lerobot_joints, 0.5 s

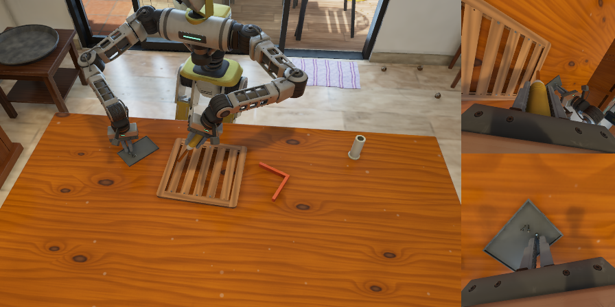R joints 67 36 -82 89 -108 84 23, 471 -166 25, 0 0 -100, 49 -87 0, 8. L joints 88 51 -83 97 -76 69 -117, 498 151 203, 15 -48 -87, 31 -81 50, 31. Torso joints 371. Base. Camera 1267 555 1171, -61 -21 -77, -32 95 0
{"right_j1.pos": 66.9, "right_j2.pos": 36.1, "right_j3.pos": -81.7, "right_j4.pos": 89.2, "right_j5.pos": -108.4, "right_j6.pos": 84.4, "right_j7.pos": 23.3, "right_grip.pos": 7, "left_j1.pos": 87.9, "left_j2.pos": 51.2, "left_j3.pos": -83.5, "left_j4.pos": 96.7, "left_j5.pos": -76.2, "left_j6.pos": 68.9, "left_j7.pos": -116.6, "left_grip.pos": 28, "t1.pos": 371.3, "forward.pos": 0.0, "left.pos": 0.0, "turn_left.pos": 0.0}

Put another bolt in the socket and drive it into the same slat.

{"right_j1.pos": 66.0, "right_j2.pos": 35.8, "right_j3.pos": -82.3, "right_j4.pos": 88.4, "right_j5.pos": -109.3, "right_j6.pos": 82.9, "right_j7.pos": 22.3, "right_grip.pos": 8, "left_j1.pos": 88.0, "left_j2.pos": 51.1, "left_j3.pos": -83.5, "left_j4.pos": 96.7, "left_j5.pos": -76.2, "left_j6.pos": 69.0, "left_j7.pos": -116.5, "left_grip.pos": 19, "t1.pos": 371.3, "forward.pos": 0.0, "left.pos": 0.0, "turn_left.pos": 0.0}
